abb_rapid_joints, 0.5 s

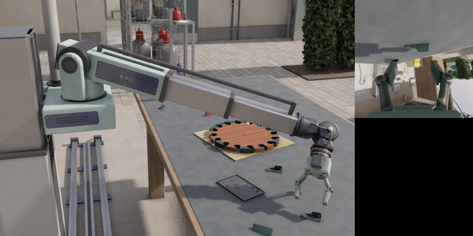R joints 23 75 202 201 -47 -92 -65, 706 -465 57, -49 -58 -65, 75 -66 4, 72. Torso joints 695. Base. Camera 83 -1375 728, 21 91 -37, 97 -22 -1
MoveAbsJ [23.4,75.2,202.2,201.4,-46.7,-92.3,-65.5], vmax, fine, tool0;
g_MoveTo 72.3;
Set_torso [695.0];
Set_base [0.0,0.0,0.0];

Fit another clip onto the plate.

MoveAbsJ [23.0,72.6,212.1,211.3,-53.7,-92.8,-67.2], vmax, fine, tool0;
Set_base [0.0,0.2,0.0];
